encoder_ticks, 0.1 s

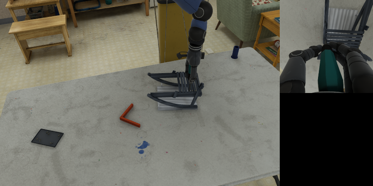R joints 98 26 -125 71 -65 16 -29, 919 -276 230, -3 -3 -100, -97 25 3, 18, tips 0 -23 176, 15 17 177, -15 18 177. Torso joints 879. Base. Camera 1865 -703 1038, -74 11 -66, 21 97 -7
3158,2346,628,2860,1312,2236,1716,18,0,-23,176,15,17,177,-15,18,177,879,0,0,2048

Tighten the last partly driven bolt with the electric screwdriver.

3156,2347,628,2860,1315,2235,1715,2,0,-3,168,15,1,171,-15,1,171,879,0,0,2048
